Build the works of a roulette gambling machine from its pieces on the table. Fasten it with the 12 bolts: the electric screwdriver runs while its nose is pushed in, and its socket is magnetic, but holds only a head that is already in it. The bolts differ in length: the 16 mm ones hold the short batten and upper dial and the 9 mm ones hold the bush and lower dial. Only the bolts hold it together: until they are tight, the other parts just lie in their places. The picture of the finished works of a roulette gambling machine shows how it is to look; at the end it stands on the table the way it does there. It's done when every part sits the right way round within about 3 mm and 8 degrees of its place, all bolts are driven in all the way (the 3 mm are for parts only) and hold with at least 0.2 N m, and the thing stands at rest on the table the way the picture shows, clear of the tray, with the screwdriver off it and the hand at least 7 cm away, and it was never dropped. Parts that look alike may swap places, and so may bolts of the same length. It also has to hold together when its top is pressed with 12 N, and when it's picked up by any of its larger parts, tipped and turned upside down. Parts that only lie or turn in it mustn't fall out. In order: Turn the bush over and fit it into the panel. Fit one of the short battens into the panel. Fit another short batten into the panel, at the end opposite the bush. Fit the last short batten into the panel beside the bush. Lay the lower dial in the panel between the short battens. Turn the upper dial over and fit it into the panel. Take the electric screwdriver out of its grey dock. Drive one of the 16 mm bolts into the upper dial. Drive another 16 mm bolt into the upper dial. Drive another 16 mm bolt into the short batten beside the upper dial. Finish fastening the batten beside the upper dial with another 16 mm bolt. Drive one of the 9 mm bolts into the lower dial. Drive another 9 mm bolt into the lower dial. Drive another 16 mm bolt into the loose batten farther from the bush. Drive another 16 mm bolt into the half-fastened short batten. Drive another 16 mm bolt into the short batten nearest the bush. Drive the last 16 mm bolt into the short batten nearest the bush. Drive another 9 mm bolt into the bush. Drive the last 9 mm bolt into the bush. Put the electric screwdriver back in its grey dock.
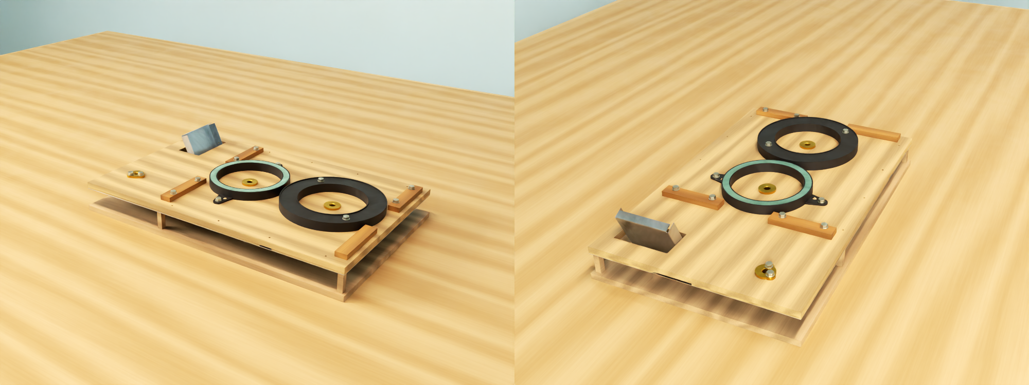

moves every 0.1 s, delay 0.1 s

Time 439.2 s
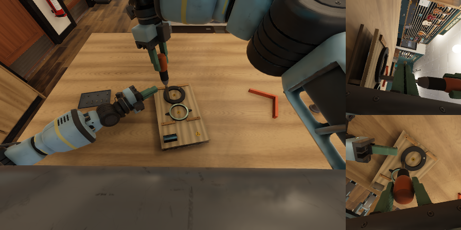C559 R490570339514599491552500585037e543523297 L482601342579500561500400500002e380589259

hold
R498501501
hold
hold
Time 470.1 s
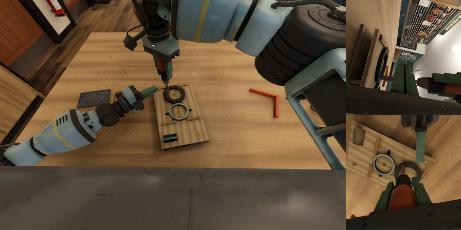C559 R494577343509599494427511567037e554529304 L483597347580500561500400500002e382587264

hold
hold
hold
hold
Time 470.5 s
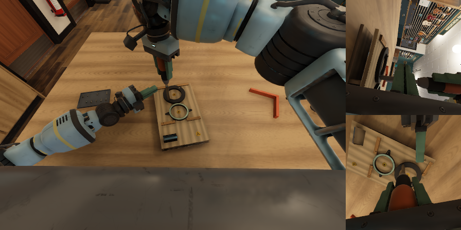C559 R494577343508599494427510567037e554529304 L483597347580500561500400500002e382587264

hold
hold
hold
hold
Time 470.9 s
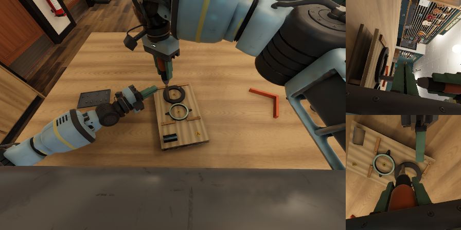C559 R494577343508599494427510567037e554529305 L483597347579500561500400500002e381587264

hold
hold
hold
hold
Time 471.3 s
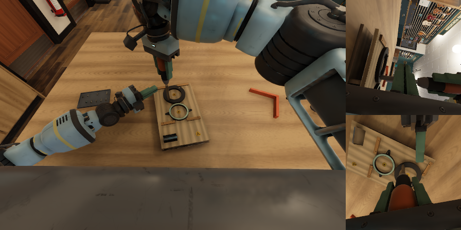C559 R494577343508599494427510567037e554529305 L483597347579500561500400500002e382587264

R500501500
R500500500
hold
R500501500
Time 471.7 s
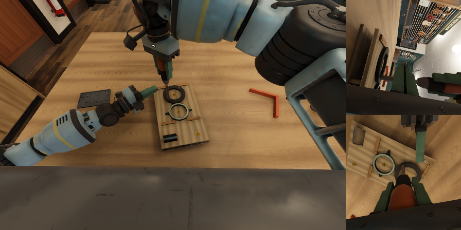C559 R494577343508599494427510567037e554529305 L483597347579500561500400500002e381587264

R500500500
hold
hold
hold
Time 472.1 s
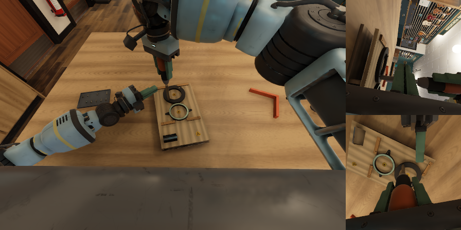C559 R494577343508599494427510567036e554529305 L483597347579500561500400500002e382587264

hold
hold
hold
hold
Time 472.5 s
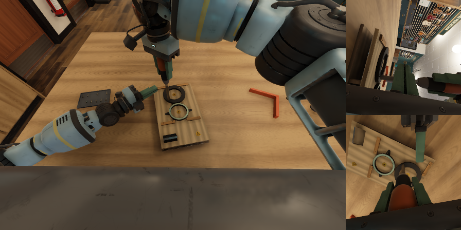C559 R494577343508599494427510567037e554529305 L483597347579500561500400500002e382587264

hold
hold
hold
hold
